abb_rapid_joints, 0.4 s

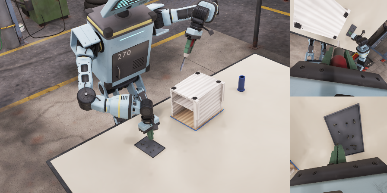R joints 75 33 -79 87 -115 80 50, 492 -180 36, 0 3 -100, 6 -100 -3, 2. L joints 119 52 -80 109 -62 81 81, 430 158 416, -1 -47 -88, 34 -83 43, 36. Torso joints 476. Base. Camera 1652 -916 1272, -69 44 -57, 59 80 -10
T_ROB_R: MoveAbsJ [74.9,33.3,-79.3,86.7,-115.3,79.9,49.7], vmax, fine, tool0;
T_ROB_R: g_MoveTo 1.6;
T_ROB_L: MoveAbsJ [119.4,51.7,-80.2,109.3,-62.2,81.2,80.8], vmax, fine, tool0;
T_ROB_L: g_MoveTo 35.8;
Set_torso [475.7];
Set_base [0.0,0.0,0.0];

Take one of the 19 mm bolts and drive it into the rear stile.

T_ROB_R: MoveAbsJ [75.5,38.2,-74.7,96.1,-105.9,74.2,27.5], vmax, fine, tool0;
T_ROB_R: g_MoveTo 0.4;
T_ROB_L: MoveAbsJ [119.4,51.7,-80.2,109.2,-62.1,81.3,80.8], vmax, fine, tool0;
T_ROB_L: g_MoveTo 25.8;
Set_base [0.0,0.2,0.0];
